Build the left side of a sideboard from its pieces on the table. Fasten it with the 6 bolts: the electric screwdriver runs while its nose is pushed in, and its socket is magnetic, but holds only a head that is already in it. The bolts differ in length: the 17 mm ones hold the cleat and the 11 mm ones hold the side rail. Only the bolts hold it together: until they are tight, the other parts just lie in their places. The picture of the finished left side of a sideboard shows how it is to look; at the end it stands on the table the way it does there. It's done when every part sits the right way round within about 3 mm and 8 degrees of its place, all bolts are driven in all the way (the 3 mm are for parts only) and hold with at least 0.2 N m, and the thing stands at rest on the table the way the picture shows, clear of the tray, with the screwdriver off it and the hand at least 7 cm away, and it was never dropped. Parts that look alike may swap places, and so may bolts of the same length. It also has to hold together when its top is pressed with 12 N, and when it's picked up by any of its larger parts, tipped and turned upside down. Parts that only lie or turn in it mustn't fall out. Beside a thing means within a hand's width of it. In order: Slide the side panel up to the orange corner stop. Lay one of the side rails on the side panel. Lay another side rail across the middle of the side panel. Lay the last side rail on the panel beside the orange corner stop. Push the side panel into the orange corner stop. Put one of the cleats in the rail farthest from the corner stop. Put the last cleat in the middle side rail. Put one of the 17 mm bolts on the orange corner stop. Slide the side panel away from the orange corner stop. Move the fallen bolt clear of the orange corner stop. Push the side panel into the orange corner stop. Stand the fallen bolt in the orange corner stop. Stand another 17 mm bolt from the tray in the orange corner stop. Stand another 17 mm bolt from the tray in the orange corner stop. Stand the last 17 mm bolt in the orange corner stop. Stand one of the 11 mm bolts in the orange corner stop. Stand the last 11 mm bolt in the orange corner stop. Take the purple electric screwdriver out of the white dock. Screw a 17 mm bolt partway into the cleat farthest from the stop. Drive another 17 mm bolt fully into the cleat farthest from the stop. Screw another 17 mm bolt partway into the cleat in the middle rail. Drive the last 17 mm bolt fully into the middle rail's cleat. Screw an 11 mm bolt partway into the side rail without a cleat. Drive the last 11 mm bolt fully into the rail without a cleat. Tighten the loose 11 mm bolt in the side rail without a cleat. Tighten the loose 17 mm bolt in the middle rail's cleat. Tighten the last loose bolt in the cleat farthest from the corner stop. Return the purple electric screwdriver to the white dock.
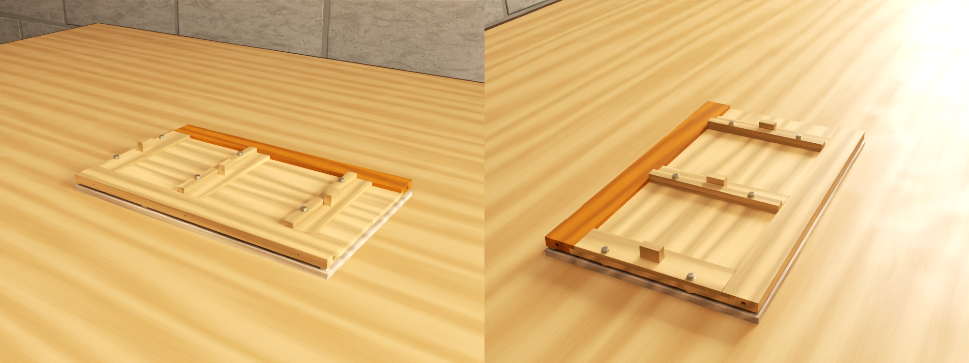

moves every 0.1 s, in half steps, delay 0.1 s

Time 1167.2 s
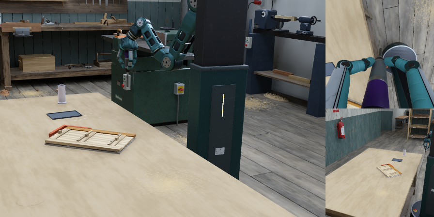C515 R456598836496600500598504479022t500480651i517510650m483510650e514583801

R491496488t498524486i480492489m523475480
R496498492500498500500t498524486i480492489m523475480
Rt498524486i480492489m523475480
R500498500t498524486i480492489m523475480
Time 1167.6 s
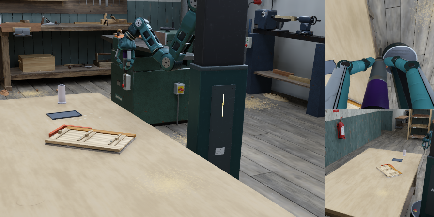C515 R454598833496600500598504482022t500480651i517510650m483510650e513583800

Rt498524486i480492489m523475481
Rt498524486i480492489m523475481
Rt498524486i480492489m522475481
Rt498524486i480492489m522475481
Rt498524486i480492489m522475481
Rt498524486i480492489m522475480 B503500500
Rt498524486i480492489m522475480 B511500500
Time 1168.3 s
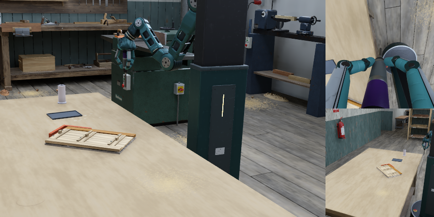C515 R454597833496600500598504482022t500480651i517510650m483510650e513583800

Rt498524486i480492489m522475481 B523500501
R498500504t498524486i480492489m522475481 B534500501
R496502506t498524486i480492489m522475481 B543500501
Rt498524487i480492489m522475481 B551500501
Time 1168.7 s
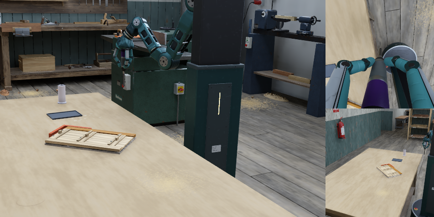C515 R450597842496600500598504482022t500480651i517510650m483510650e510583808

Rt498524487i480492489m522475481 B558500502
Rt498524486i480492489m522475480 B564500502
R498500500t498524486i480492489m522475481 B568500502
Rt498524486i480492489m522475481 B570500503
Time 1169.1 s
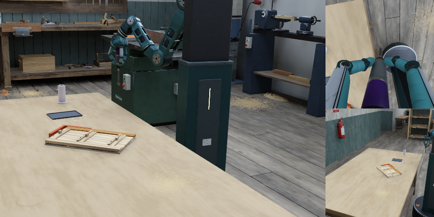C515 R440597865496600500598504482022t500480651i517510650m483510650e501583829

Rt498524487i480492489m522475481 B570500503
Rt498524487i480492489m522475481 B568500502
Rt498524486i480492489m522475480 B566500502
R502496498t498524486i480492489m523475480 B561500502
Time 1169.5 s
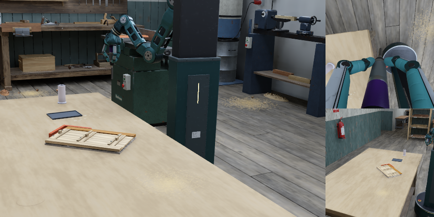C515 R428598892496600499598504483022t500480651i517510650m483510650e490583856

Rt498524486i480492489m522475481 B554500502
Rt498524486i480492489m522475481 B546500502
Rt498524487i480492489m522475481 B537500501
Rt498524487i480492489m522475481 B527500501
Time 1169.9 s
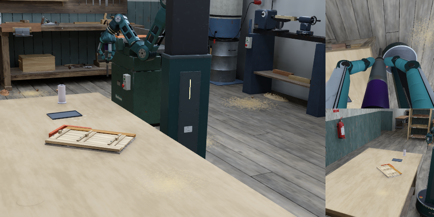C515 R419598912496600499599504483022t500480651i517510650m483510650e481583877

R504496496t498524487i480492489m523475481 B516500500
Rt498524486i480492489m523475480 B506500503
R500496490502498500500t498524486i480492489m522475481 B501500512
R489496477502494500500t498524486i480492489m522475481 B499500526
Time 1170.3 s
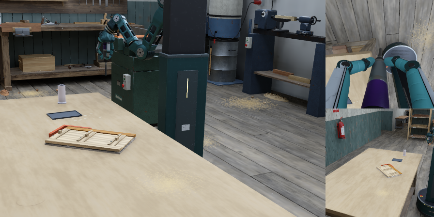C515 R417598916496600499599504484022t500480651i517510650m483510650e478583885

R478496469500492500500t498524487i480492489m522475481 B500500533
R481498475500494500500t498524487i480492489m522475481 B500500526
R498500500500500500500t498524487i480492489m523475481
R515500525500506500500t498524486i480492489m523475480
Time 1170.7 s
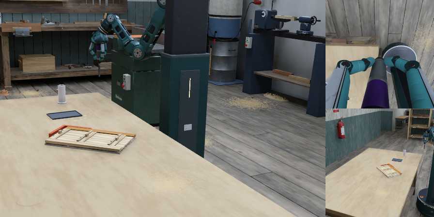C515 R409597903496600500600504496022t500480651i517510650m483510650e473583880

R522496533498508502500t498524486i480492489m522475481
R517496521t498524486i480492489m522475481
R506498510500502500500t498524487i480492489m522475481
Rt498524487i480492489m523475481
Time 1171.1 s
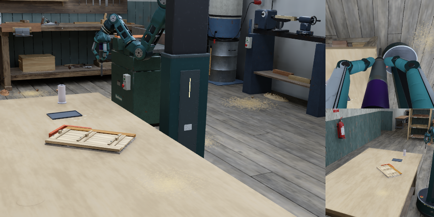C515 R412597908495600499600504492022t500480651i517510650m483510650e474583881

Rt498524487i480492489m523475481
Rt498524487i480492489m522475481
Rt498524486i480492489m522475481
Rt498524486i480492489m522475481
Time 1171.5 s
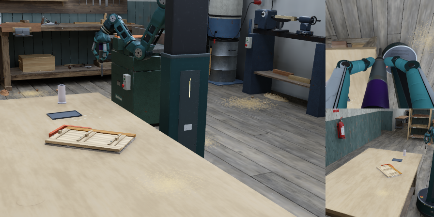C515 R412597909496600499600504492022t500480651i517510651m483510650e474583881

Rt498524486i480492489m522475480
R498496498t498524487i480492489m522475481
R492490494500498500500t498524487i480492489m522475481
R483482487500494500500t498524487i480492489m522475481
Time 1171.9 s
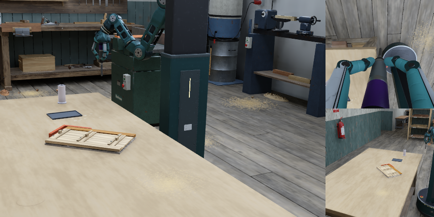C515 R412597908496600499600504492022t500480651i517510651m483510650e474583881

R469474474500486500500t498524486i480492489m522475481
R454468460500480500500t498524486i480492489m522475481
R439464447500476500500t498524486i480492489m522475480
R431466437500472500500t498524486i480492489m522475480
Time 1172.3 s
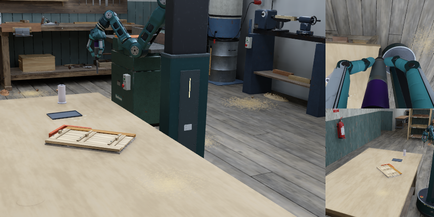C515 R404592902496600499600504502022t500480651i517510650m483510650e468580882

R430470427500470500500t498524487i480492489m522475481
R434476423500470500500t498524487i480492489m522475481
R438480419500470500500t498524486i480492489m523475480
R440484415500470502500t498524486i480492489m523475480
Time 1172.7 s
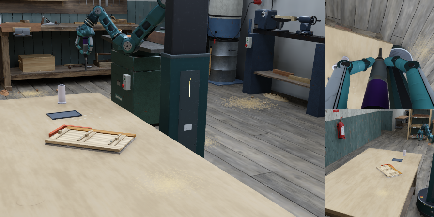C515 R390586887498600499597503524022t500480651i517510650m483510650e457573878

R446488413500472502500t498524486i480492489m523475480
R450492410500472502500t498524487i480492489m522475481
R457496406498472502500t498524487i480492489m522475481
R461498404498472502500t498524486i480492489m523475480
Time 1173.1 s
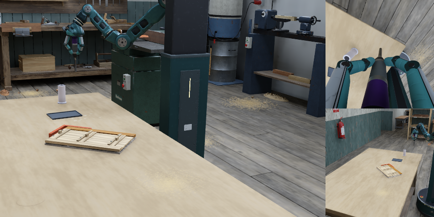C515 R378585868497600498590503544022t500480651i517510650m483510650e449568870

R467502403498474502500t498524486i480492489m523475480
R471508401500474500500t498524486i480492489m523475480
R475514399500474500500t498524486i480492489m523475480
R481516401498474502500t498524486i480492489m523475480
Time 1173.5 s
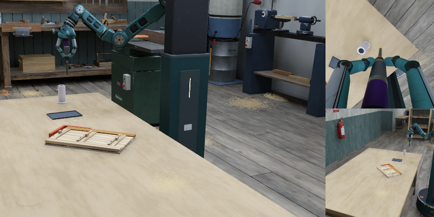C515 R372586847498600498580503560022t500480651i517510650m483510650e444563861

R486518413498478502500t498524487i480492489m523475481
R490518428498482502500t498524487i480492489m522475481
R496516450498488502500t498524487i480492489m522475481
R499510470498492502500t498524487i480492489m522475481
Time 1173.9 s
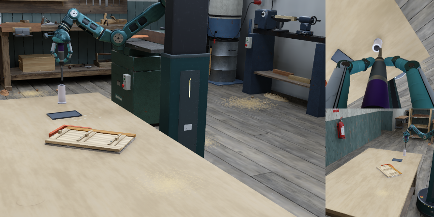C515 R369591830498600497570504572022t500480651i517510651m483510650e442560853

R501504488t498524486i480492489m522475480
R502500498500500500500t498524486i480492489m522475480
Rt498524487i480492489m522475481
R500498500t498524487i480492489m522475481
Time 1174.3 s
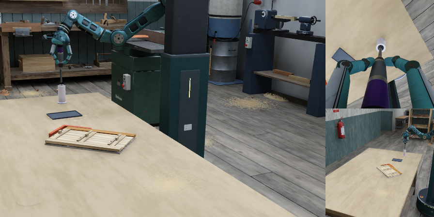C515 R369592827498600497568504573022t500480651i517510650m483510650e442561851

Rt498524487i480492489m522475481
Rt498524487i480492489m522475481
Rt498524487i480492489m522475481
R502504502t498524486i480492488m522475480
R500516500t498524486i480492488m522475480
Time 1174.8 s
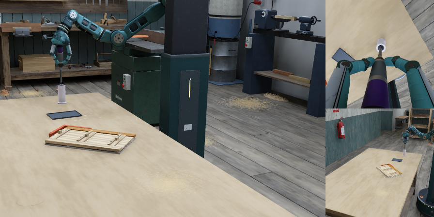C515 R368592827498600496568504573022t500480651i517510650m483510650e442560851

R500532500t498524487i480492489m522475481
R500544498t498524487i480492489m522475481
R502552500t498524487i480492489m522475481
R502554498t498524486i480492489m522475480
